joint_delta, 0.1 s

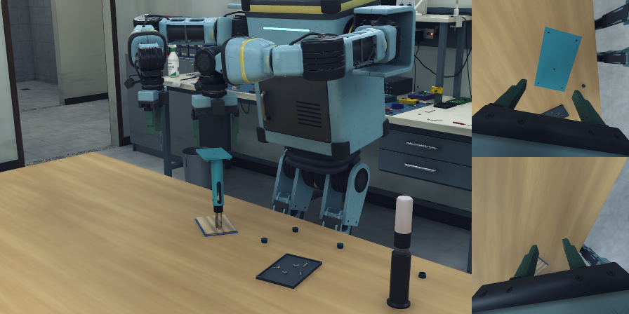R joints 102 63 -104 122 85 -79 -60, 364 -288 231, 0 1 -100, -87 -50 0, 48. L joints 97 16 -94 101 -92 86 -35, 393 13 252, -1 0 -100, -87 49 1, 90. Torso joints 512. Base. Camera 1469 1200 650, -67 -69 -27, -72 70 -1

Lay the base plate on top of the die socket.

L488486477501467493519500 B500500500
